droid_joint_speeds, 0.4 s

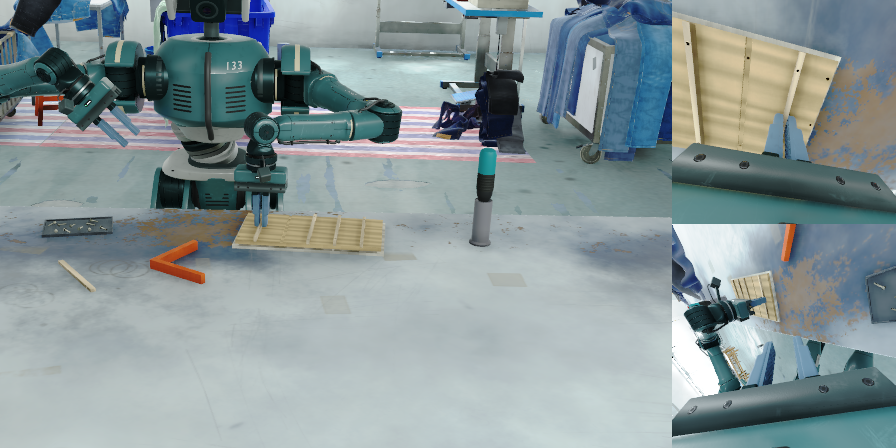R joints 87 65 -70 115 -55 71 50, 395 -149 208, 0 71 -71, 0 -71 -71, 26. L joints 80 39 -83 107 -97 93 61, 433 138 32, 0 0 -100, -11 -99 0, 5. Torso joints 251. Base. Camera 2243 206 705, -94 5 -35, 4 100 3

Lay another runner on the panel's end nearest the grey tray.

[0.00, 0.00, 0.00, 0.00, 0.00, 0.00, 0.00, 0.76, 0.00, 0.00, 0.00, 0.00, 0.00, 0.00, 0.00, 0.85, 0.000, 0.000, 0.000, 0.000]
